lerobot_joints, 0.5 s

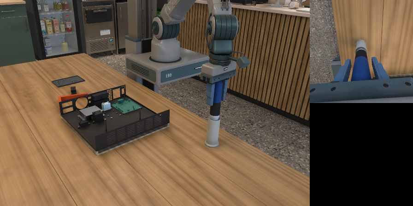R joints 7 44 -25 81 20 60 -38, 611 -231 930, 1 0 -100, 4 -100 0, 47. Torso joints 500. Base. Camera 1146 -867 1304, -73 54 -43, 59 81 0
{"j1.pos": 7.3, "j2.pos": 44.0, "j3.pos": -24.9, "j4.pos": 80.6, "j5.pos": 19.7, "j6.pos": 59.7, "j7.pos": -38.2, "grip.pos": 43, "t1.pos": 499.6, "forward.pos": 0.0, "left.pos": 0.0, "turn_left.pos": 0.0}

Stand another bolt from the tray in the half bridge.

{"j1.pos": 7.1, "j2.pos": 39.9, "j3.pos": -25.8, "j4.pos": 76.4, "j5.pos": 17.5, "j6.pos": 67.6, "j7.pos": -36.5, "grip.pos": 43, "t1.pos": 499.7, "forward.pos": 0.0, "left.pos": -0.1, "turn_left.pos": 0.0}
